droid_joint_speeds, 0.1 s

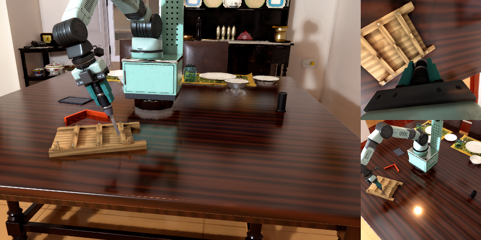R joints 14 55 10 76 10 64 -14, 542 -44 171, -19 32 -93, 1 95 33, 32. Camera 1436 313 429, -94 -12 -33, -13 99 1

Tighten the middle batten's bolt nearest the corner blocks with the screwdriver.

[-0.28, 0.00, -0.33, -0.24, -0.27, 0.00, 0.45, 1.00]
